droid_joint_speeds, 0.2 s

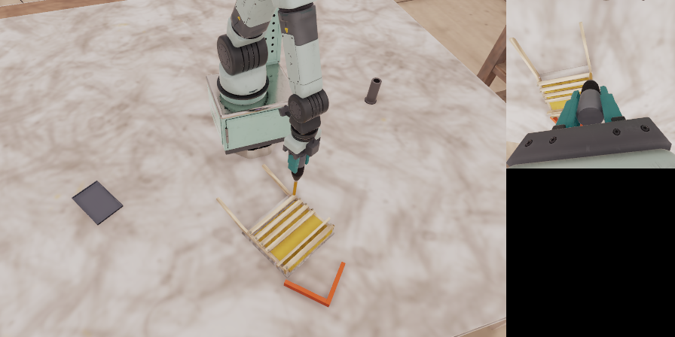R joints -11 21 3 138 -2 21 -10, 303 43 196, -1 0 -100, -43 90 0, 36. Camera 901 -280 1010, -59 19 -78, 30 95 0

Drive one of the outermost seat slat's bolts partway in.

[-0.01, 0.09, -0.01, 0.01, -0.01, -0.10, 0.01, 1.00]
